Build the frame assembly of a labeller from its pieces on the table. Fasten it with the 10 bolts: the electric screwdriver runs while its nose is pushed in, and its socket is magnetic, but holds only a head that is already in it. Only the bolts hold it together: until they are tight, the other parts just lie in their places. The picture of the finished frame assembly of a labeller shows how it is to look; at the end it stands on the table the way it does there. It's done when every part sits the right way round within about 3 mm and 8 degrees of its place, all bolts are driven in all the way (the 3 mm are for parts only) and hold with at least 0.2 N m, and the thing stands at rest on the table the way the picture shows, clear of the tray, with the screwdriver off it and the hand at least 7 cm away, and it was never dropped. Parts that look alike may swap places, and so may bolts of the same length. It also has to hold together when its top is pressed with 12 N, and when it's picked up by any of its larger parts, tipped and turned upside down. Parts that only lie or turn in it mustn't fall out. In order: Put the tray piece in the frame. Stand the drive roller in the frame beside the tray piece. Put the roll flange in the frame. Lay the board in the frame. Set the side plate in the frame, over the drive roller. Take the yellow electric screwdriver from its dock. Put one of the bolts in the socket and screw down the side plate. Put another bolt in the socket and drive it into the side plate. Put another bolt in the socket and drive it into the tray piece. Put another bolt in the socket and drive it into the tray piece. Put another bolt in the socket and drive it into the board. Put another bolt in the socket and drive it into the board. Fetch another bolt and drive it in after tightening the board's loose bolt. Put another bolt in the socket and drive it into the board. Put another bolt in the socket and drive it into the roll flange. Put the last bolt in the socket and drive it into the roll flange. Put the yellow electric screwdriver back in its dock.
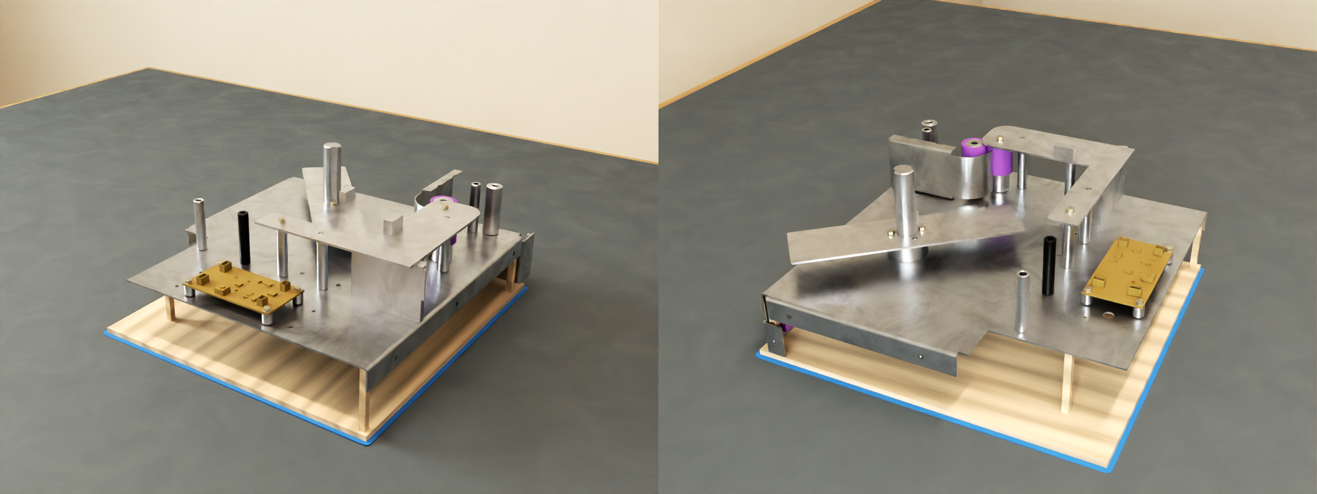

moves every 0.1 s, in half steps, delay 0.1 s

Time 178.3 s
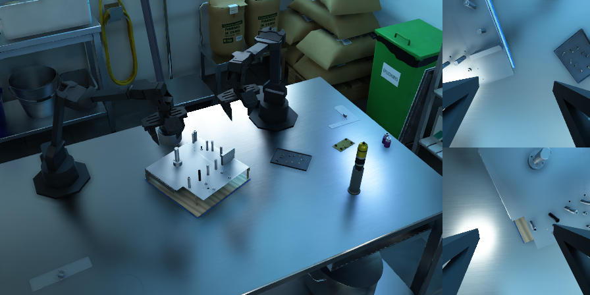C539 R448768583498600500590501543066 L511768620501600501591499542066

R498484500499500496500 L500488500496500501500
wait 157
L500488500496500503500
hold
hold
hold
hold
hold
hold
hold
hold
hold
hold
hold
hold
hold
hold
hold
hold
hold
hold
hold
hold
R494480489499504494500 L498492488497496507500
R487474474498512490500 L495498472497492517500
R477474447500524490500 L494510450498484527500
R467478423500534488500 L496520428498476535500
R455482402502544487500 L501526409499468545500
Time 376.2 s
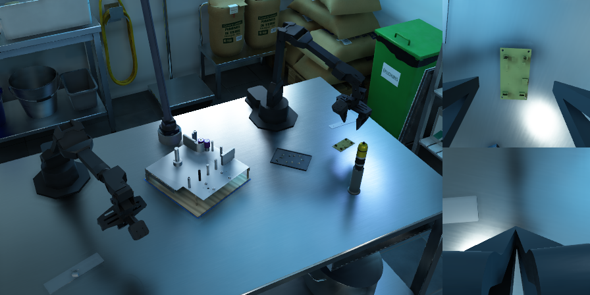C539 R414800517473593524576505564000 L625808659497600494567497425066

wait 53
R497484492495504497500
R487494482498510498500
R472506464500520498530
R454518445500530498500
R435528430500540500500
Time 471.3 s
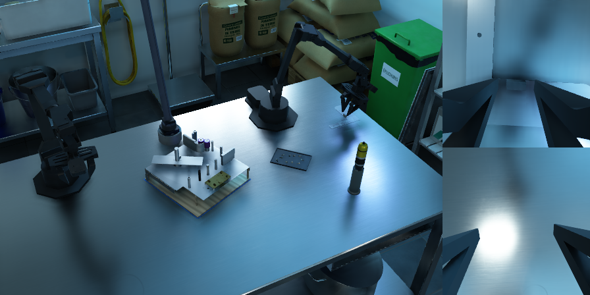C539 R376783552494600501591505542066 L632827707478596482450505587032

hold
hold
L506494499499500496500
L508490501501500496468
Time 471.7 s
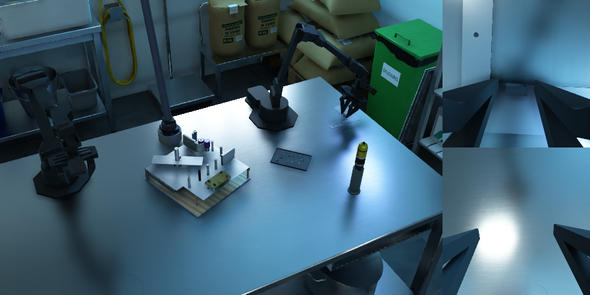C539 R376783552494600501591505542066 L632828706478596482450505586032

hold
hold
hold
hold
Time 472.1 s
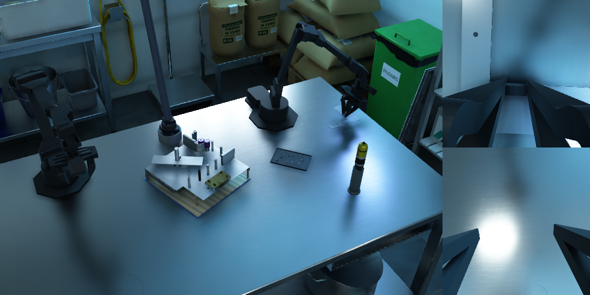C539 R376783552494600501591505542066 L632829707478596482450505587017

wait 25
L508488501
L510480500501500494500
L514468500501500492500
L514458498
L516450497
L516444489
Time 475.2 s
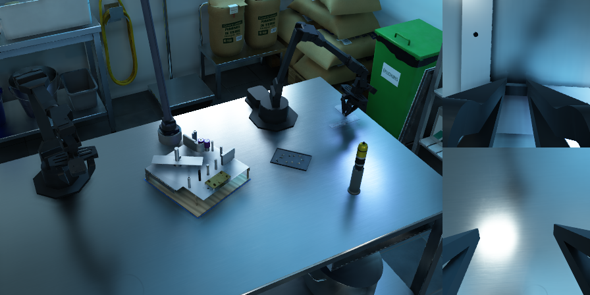C539 R376783552494600501591505542066 L632826706478596482450505586017

L519442479503500491500
L519440456505500491500
L520440436
L517442412507500491500
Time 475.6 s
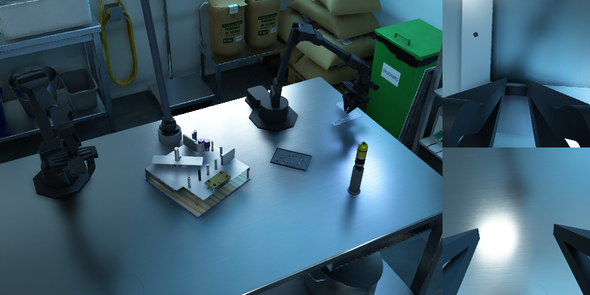C539 R376783552494600501591505542066 L633821701479596483449504586017

L514444394507500491500
L508446379508498488500
L502446370506498489500
L493446365506496487500
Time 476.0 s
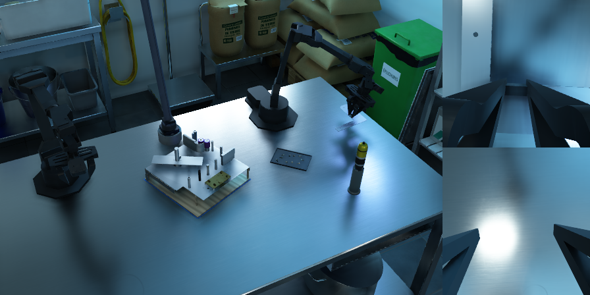C539 R376783552494600501591505542066 L633816684480597488447500585017

L485446363504496487500
L473444365502496487500
L465442366502496487500
L456442370500496488500
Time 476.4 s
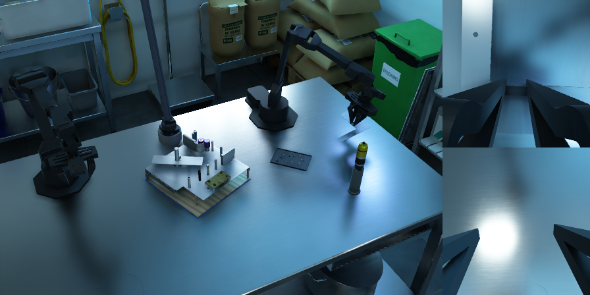C539 R376783552494600501591505542066 L629811663483598491444498583017

L448442373498496488500
L440442376496496489500
L433442382496496489500
L424442385496496490500
